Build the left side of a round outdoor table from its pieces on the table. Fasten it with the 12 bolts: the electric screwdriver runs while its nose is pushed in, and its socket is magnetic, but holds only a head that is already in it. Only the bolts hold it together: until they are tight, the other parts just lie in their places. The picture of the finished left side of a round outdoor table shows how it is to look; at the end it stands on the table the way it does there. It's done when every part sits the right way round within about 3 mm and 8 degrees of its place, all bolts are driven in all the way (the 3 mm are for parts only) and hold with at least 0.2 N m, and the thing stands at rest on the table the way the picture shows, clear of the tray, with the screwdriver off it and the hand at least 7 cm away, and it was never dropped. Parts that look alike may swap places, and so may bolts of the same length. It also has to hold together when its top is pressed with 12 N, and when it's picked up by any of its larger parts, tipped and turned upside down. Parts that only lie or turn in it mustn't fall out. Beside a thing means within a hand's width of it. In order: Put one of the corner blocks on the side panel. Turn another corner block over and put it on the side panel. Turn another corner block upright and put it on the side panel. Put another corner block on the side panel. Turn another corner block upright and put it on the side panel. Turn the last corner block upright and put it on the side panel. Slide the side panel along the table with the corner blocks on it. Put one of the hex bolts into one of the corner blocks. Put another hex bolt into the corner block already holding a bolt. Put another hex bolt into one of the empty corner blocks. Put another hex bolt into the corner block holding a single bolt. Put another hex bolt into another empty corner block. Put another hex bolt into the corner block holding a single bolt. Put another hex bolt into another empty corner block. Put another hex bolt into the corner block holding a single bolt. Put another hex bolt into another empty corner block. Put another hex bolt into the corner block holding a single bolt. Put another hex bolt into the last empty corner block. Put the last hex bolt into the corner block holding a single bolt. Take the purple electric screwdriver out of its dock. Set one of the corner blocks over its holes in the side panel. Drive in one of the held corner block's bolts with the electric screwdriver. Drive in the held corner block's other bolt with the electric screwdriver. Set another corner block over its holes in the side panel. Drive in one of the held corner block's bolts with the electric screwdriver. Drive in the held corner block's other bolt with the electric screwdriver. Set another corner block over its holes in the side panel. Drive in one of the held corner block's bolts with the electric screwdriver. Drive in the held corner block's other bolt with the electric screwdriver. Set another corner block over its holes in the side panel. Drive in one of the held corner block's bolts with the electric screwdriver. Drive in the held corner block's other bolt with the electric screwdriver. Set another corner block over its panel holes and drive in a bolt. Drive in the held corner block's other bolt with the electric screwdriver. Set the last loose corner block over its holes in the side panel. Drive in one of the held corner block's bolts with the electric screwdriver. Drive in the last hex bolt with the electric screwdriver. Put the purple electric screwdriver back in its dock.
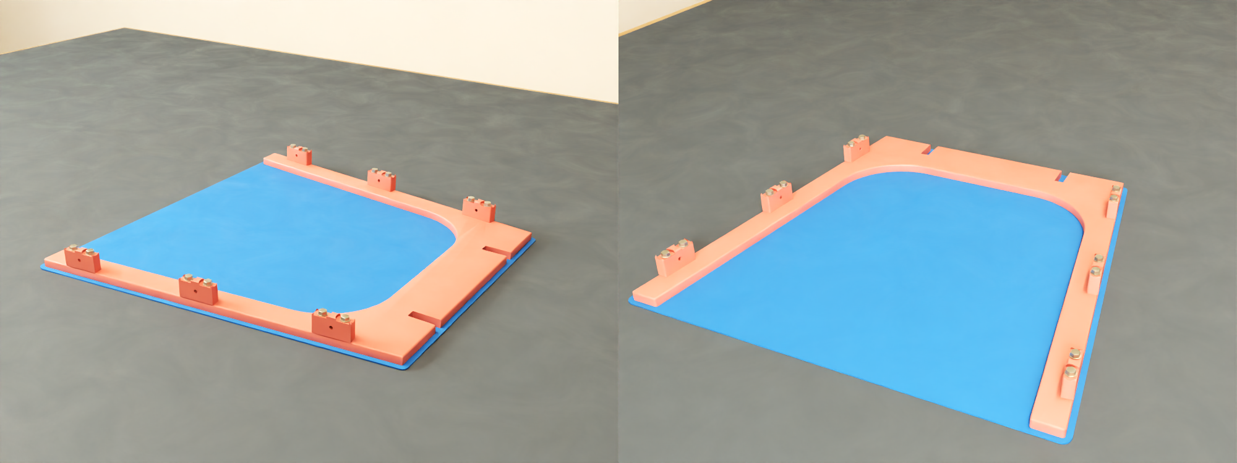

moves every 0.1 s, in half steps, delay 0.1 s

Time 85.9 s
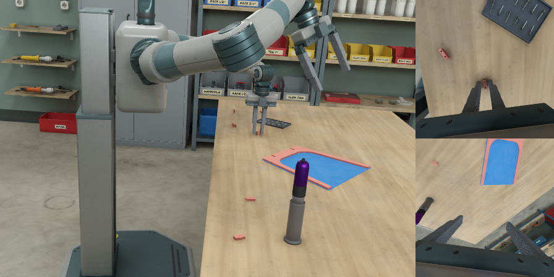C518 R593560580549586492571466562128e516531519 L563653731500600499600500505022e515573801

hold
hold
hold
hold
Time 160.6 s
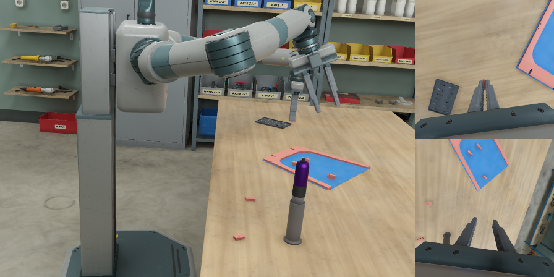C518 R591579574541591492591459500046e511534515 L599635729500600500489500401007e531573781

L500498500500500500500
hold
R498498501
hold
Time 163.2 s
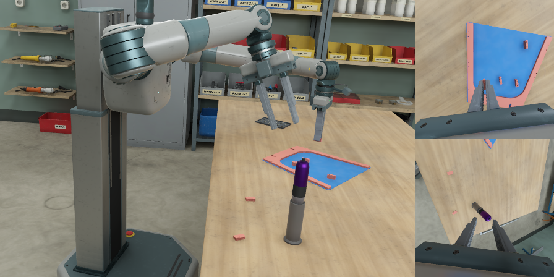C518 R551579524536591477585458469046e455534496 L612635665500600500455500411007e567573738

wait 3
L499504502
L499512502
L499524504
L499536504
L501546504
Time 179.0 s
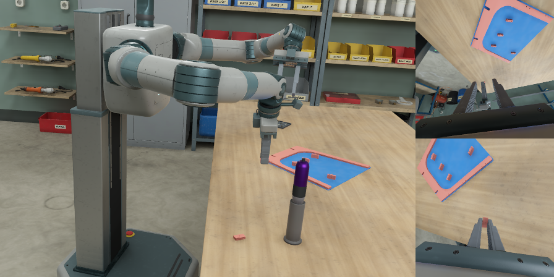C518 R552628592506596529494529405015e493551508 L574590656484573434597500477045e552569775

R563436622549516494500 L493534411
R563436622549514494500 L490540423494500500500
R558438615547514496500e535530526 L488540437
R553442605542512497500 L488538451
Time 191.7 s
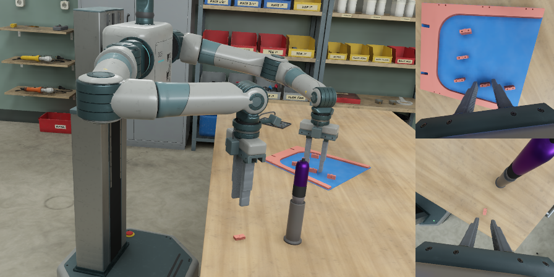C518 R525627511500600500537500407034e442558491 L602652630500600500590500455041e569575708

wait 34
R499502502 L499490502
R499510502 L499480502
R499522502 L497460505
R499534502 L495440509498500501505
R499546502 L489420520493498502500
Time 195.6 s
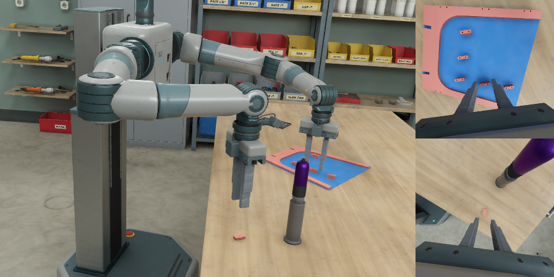C518 R525628511500600500537500407034e442558491 L602649630500600500590500456041e569574709

R497554503 L482406535489496503500
R497558503 L475404555484494504500
R497556503 L468406574480492507500
R498546501 L462410587475492508500
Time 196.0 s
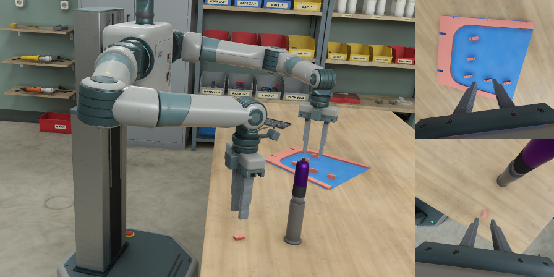C518 R525637511500600500537500407034e443561491 L600635634499600495590499457046e570567718

R499536502 L458412594473490509500
R498522501 L456412596472490511500
R499512502 L456410596472490511500
L456410594472492511500
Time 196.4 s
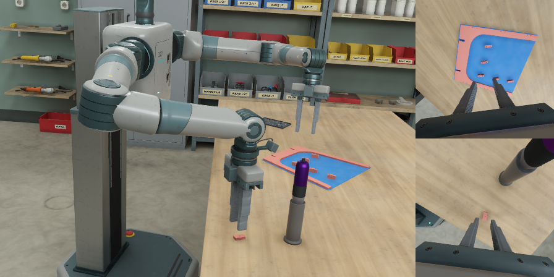C518 R525644511500600500537500407034e443563491 L594621649496598480593496462046e567564742

L456410594472492511500
R498498501 L456412594474492512500
L456412596474490514500
L458410596474490514500
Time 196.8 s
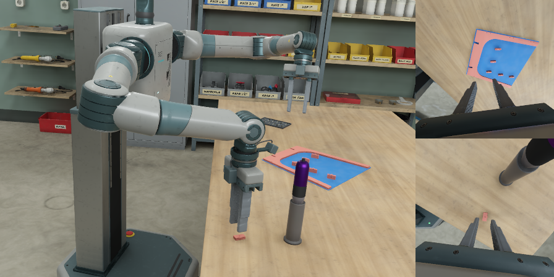C518 R525645511500600500537500407034e443563491 L587606664492593464595496468046e558562764

L458410596472492513500
L459414591474492512500
L461420583476494512500e430486585
L467434568481496509500
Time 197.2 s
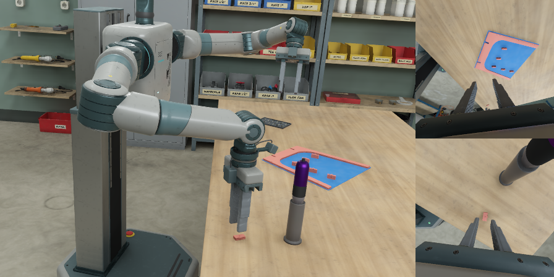C518 R525645511500600500537500407034e443563491 L580591680489586450596498474046e546561783

L476450552485496509500
L485472533
hold
L496494507498500501500
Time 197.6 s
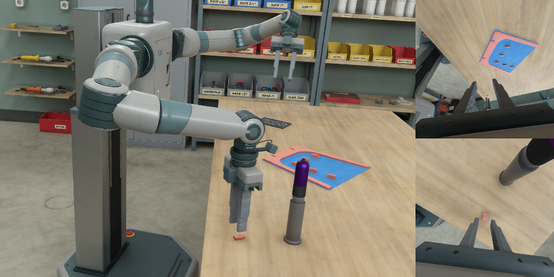C518 R525645511500600500537500407034e443562491 L576582689486580442597500477046e537559792

hold
hold
L498498501
hold
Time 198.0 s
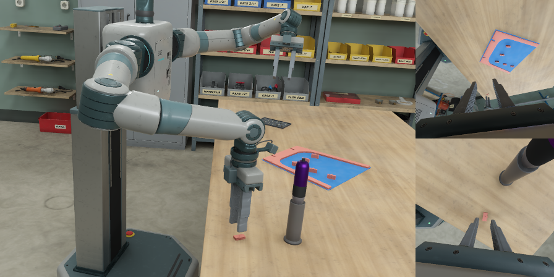C518 R525645511500600500537500407034e443562491 L575582690486579441597500477046e536559793

hold
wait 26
R500500500500500500493
R501506502
R503514503
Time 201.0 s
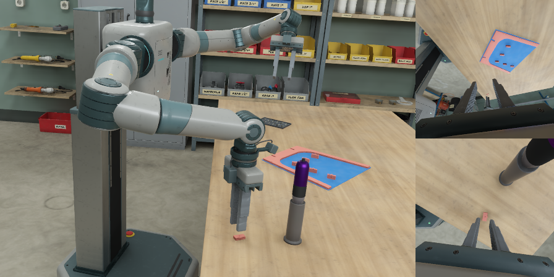C518 R525645511500600500537500407027e443562491 L575582690486579441597500477046e536559793

R505522503500502500500
R505528503
R505532503
R503532503
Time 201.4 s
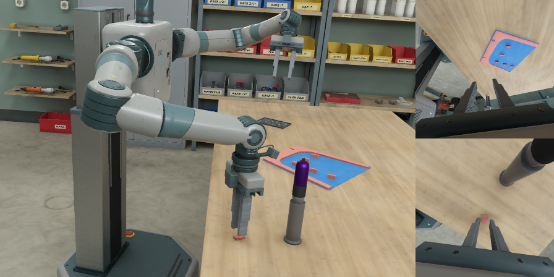C518 R526649511500600500536500407027e445563492 L575582690486579441597500477046e536559793

R503524503
R501516502
hold
hold
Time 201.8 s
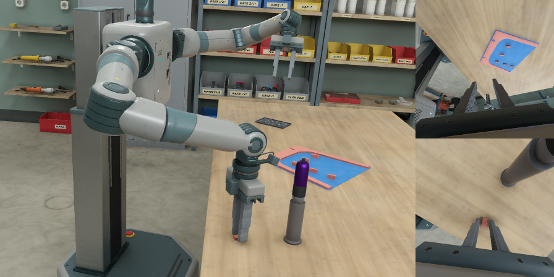C518 R527653512500600500536500407027e447565492 L575582690486579441597500477046e536559793

hold
R498498499500500500473
hold
hold
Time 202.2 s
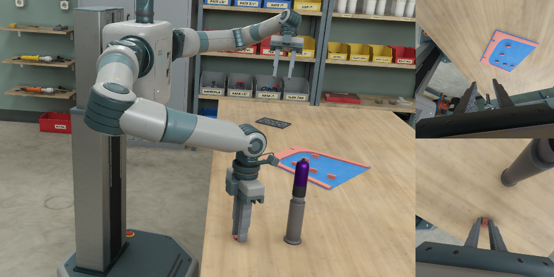C518 R527654512500600500536500407015e447565492 L575582690486579441597500477046e536559793

hold
hold
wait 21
R498488501 L496500493
R499474502 L490502483
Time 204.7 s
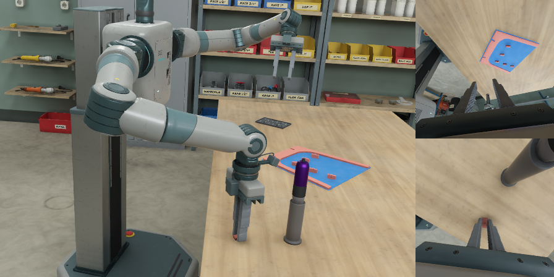C518 R527654512500600500536500407015e447565492 L575582690486579441597500477046e536559793

R500454506501498498500 L483506462498500499500
R502438515502492499500 L477508446496500501500
R505428535507476498500 L472512428
R510426556512460495500 L468514417493500502500
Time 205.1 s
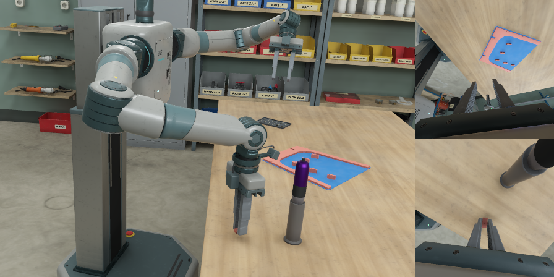C518 R527648512500600500537500407015e445563492 L573583685486579440597500477046e538559791

R519434586517438492500 L464516410
R524442610522422487500 L463516407493500502500
R528452628523410483500e536492503 L461516407494500500500e540510453
R528456634525406478500 L461516407494500500500
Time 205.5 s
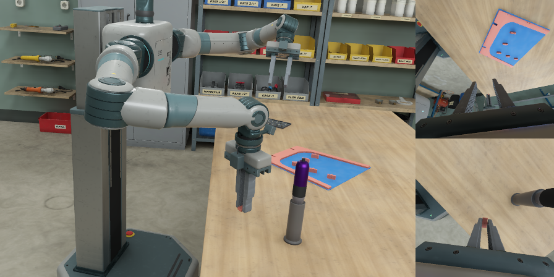C518 R530637524503600509564505423015e447561492 L568586670485577438597501477046e544562785

R530458636524404473500 L463516405494500500500
R529458638525404469500 L461514405491500502500
R531458641524404465500 L463516405
R531458641522406463500 L463516405491500502500
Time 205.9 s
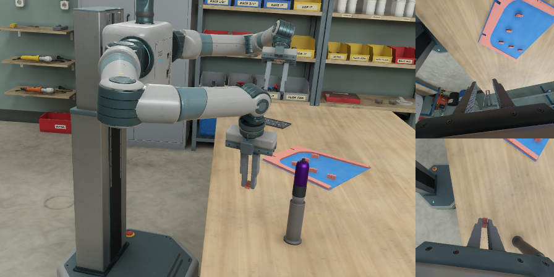C518 R535630547507597525595501469015e453561493 L562589654484575436597500477046e551563776

R528456642522408458500e555508512 L465516408
R529456640521410454500 L465516408494500500500
R529454640520412447500 L465518412494500500500
R527456640519414445500 L466524418494500500500
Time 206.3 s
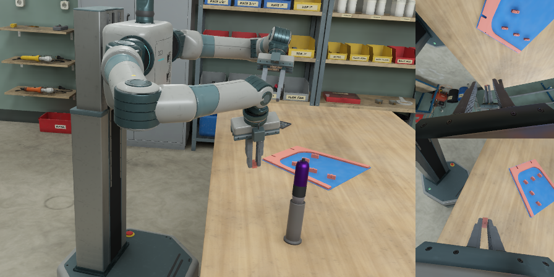C518 R540623570511590541596479521015e462562494 L557592639484573433597500476046e558566765

R527454638518416441500e561522520 L472528428
R527454638516418438500 L477532440e520520447
R526456629515424438500 L482534452
R522460618514432442500 L488532460498500499500
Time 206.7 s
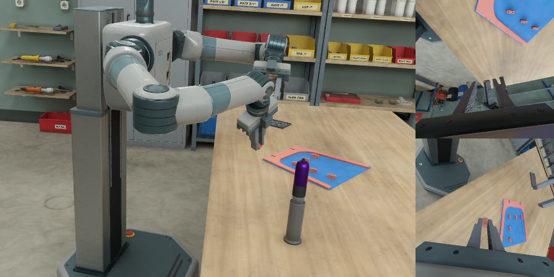C518 R545616593514581557563448558015e472566498 L552597626483571432597500476046e562569754

R518466596511446451500 L489528470
R514474572508462463500 L494522478
R509484544506478477500 L495512488
hold
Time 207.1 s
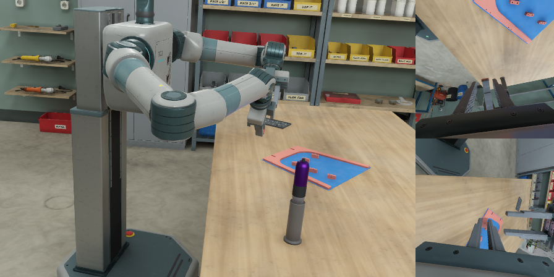C518 R548610610516573567523431569015e481570502 L550601620483571431597500476046e564572749

R500496508502496494500
hold
hold
hold
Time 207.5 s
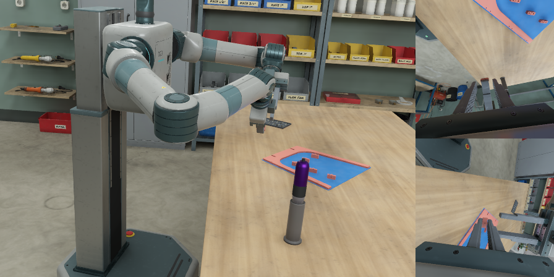C518 R549610612516570569516429569015e482571503 L550602619483571431597500476046e564572748

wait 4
L496502499
L496506493
L493514486500500500494
L493520480
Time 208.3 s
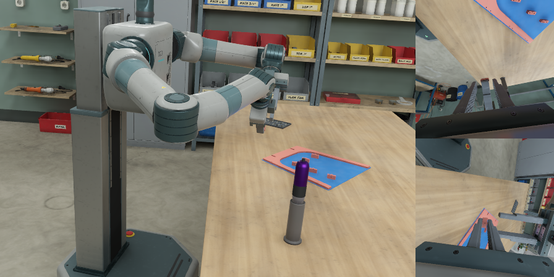C518 R549610612516571569516429569015e482571503 L550603618483571431597500476042e564573748

L492526477
L490526475
L492522477
L494516484
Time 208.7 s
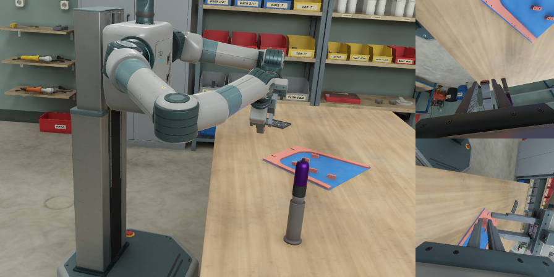C518 R549610612516571569516429569015e482571503 L549607614483571431597500476040e565575744

L495510488
hold
hold
hold
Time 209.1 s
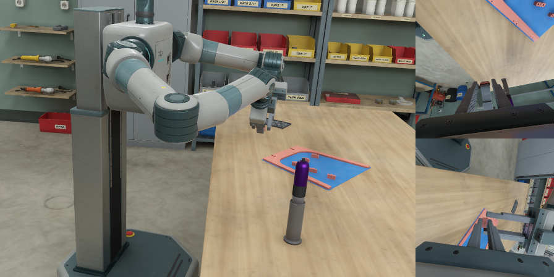C518 R549610612516571569516429569015e482571503 L548609612483571431597500476040e565577742

L498500501500500500460
hold
hold
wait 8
R499496502500500500514
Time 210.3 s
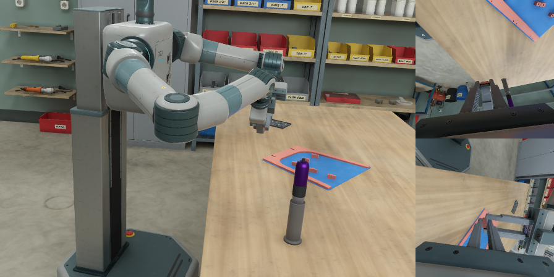C518 R549610612516571569516429569015e482571503 L548610612483571431597500476028e565577742

R499496502500500500512
L499498502
hold
hold
hold
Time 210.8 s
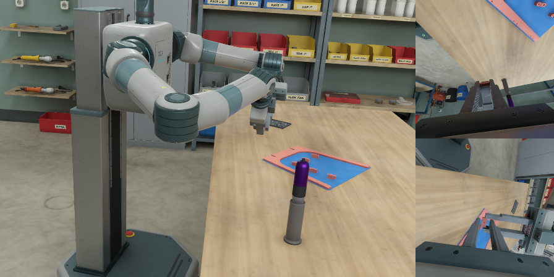C518 R549609612516571569516429569027e482571503 L548610612483571431597500476028e565577741

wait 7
R498498499
R495490495
R493482486
R491468471 L503500505
R490456454496502499500e469472484 L510504509503504497500
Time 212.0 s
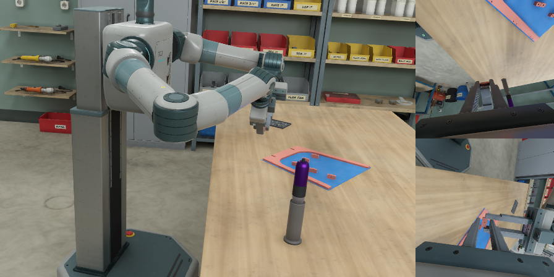C518 R548608611516571569516429569027e481570502 L548610612483571431597500476028e565577742

R491448433490504497500 L529512516509510490500
R494446415482506497500 L552522524515516481500
R497452396474508497500 L578534535523524475500
R501458378464512497500e459446483 L600542545529530468500
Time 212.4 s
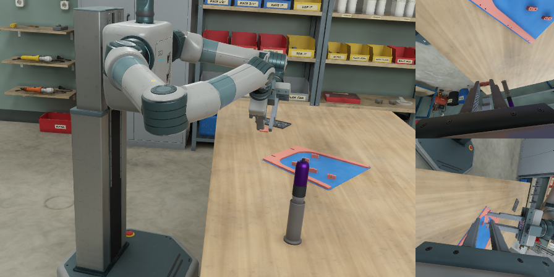C518 R547601601518573565517432572027e475565499 L553611614483574435596497472028e565576742

R503462366456516494500 L614546553533536468500
R504462360452518495500 L621548559536538466500
R505462356450518495500 L622550562538540467500
R508460355448518494500 L627546561537542469500
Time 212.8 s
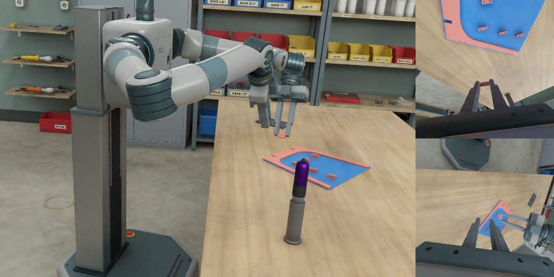C518 R548595580525585546521449583027e468556496 L570619622486586452587487452028e567569738

R508458353448518494500 L627546561539544471500
R508458353448518494500e484464498 L627544561540546473500
R506458353448520494500 L625546560540546475500
R506458355448520492500 L619548557539544479500
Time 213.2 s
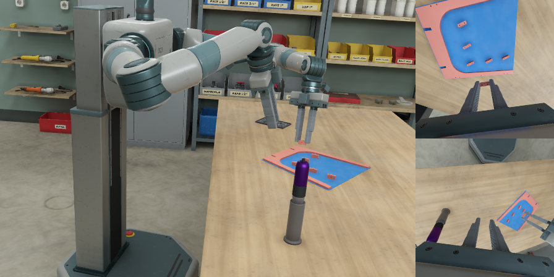C518 R550588555531593518529473592027e464550495 L592628631492596474570487430028e569565729

R505456367452518493500 L603552550533538484500
R502460383458514495500 L580560540528530487500
R501470411466512497500 L553566527519520491500
R502478438476508498500 L531568516
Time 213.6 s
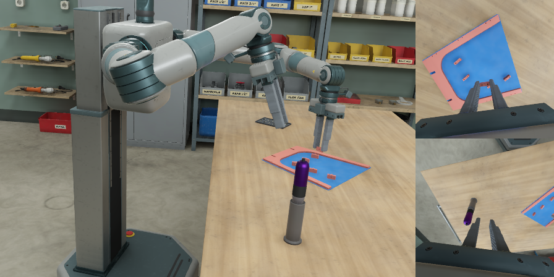C518 R551582533535593489537496593027e461546495 L610637640497600495551497414028e570564718

R501486467 L512558507505504495500
R499492487492502498500 L503544505
L499524502501502498500
hold
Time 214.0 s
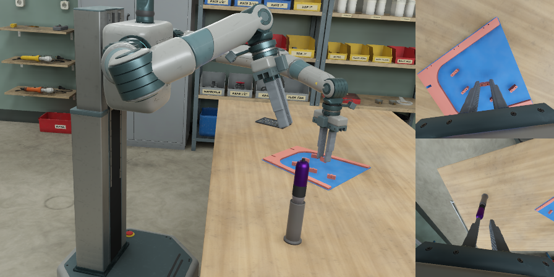C518 R551579524536591479541505591027e460546495 L614647641499600500547500412028e570569714

L498502501
hold
hold
hold
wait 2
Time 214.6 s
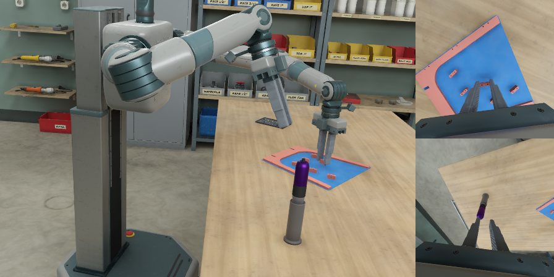C518 R551579524536591478541506591027e460546495 L613648641500600500546500411028e570570714

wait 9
L499500502
L499502502
L499506504
L497508503
L497510503
L498512501
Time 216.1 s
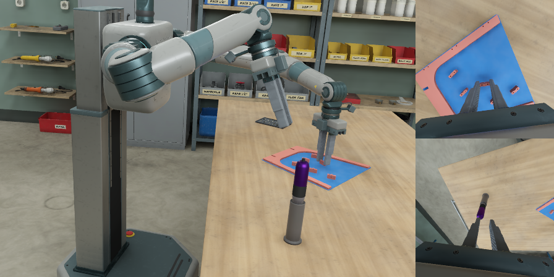C518 R551579524536591478541506591027e460546495 L614649641500600500546500411028e570570714

L499510502
L499508502
L499506502
L498504501
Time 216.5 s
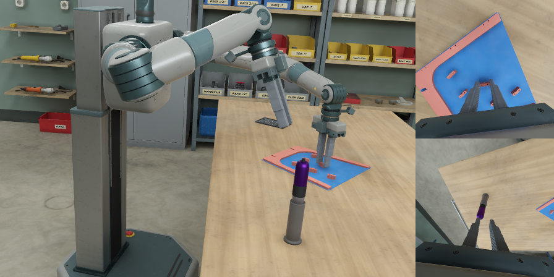C518 R551579524536591478541506591027e460546495 L614651642500600500546500411028e569571714

L498502501
L498502501
L498502501
L498504501
L498498501
hold
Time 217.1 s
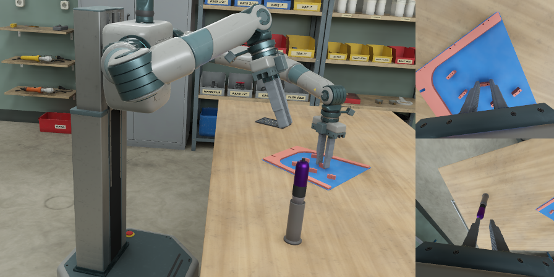C518 R551579524536590478541506591027e460546495 L614652641500600500546500411028e569572714

hold
hold
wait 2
L498498501500500500514
L499498502500500500513
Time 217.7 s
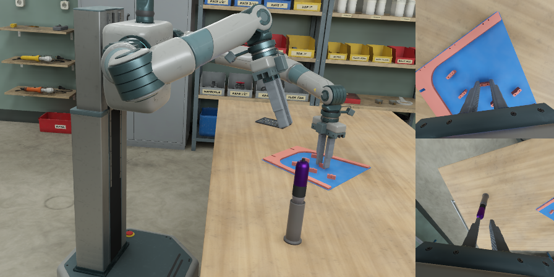C518 R551579524536591478541506591027e460546495 L613652641500600500546500411028e569572714

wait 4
L498498501
hold
hold
hold
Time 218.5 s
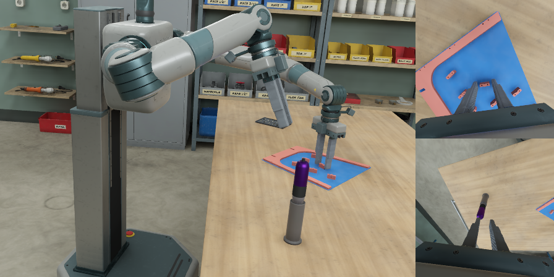C518 R551579524536591478541506591027e460546495 L613652641500600500546500411041e569572714

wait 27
L499496502
L499486502
L499472504500498500500
L497454510500496500500
L499440518500490500521
L502436540500478500500
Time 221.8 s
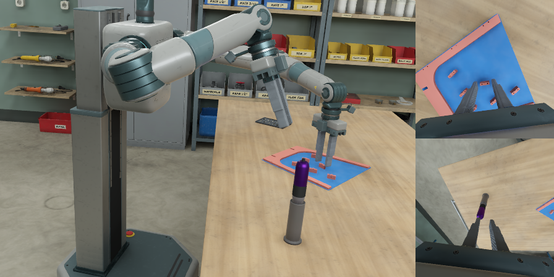C518 R551579524536591478541506591027e460546495 L613649642500600500547500412041e570570714

L504440563500464500500
L504454592500446500500
L505470613500434500500
L507480628500426500500
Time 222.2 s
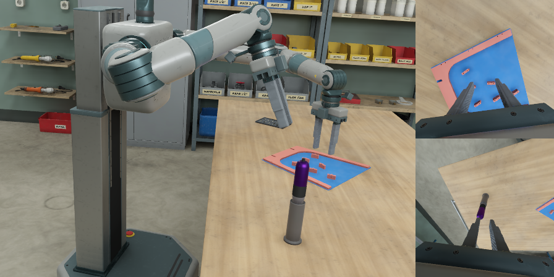C518 R551579524536591478541506591027e460546495 L614639650500600500562500421062e570565723

L506486634500422500500
L507490636499420502500
L507492636499418502500
L508492639500418500500
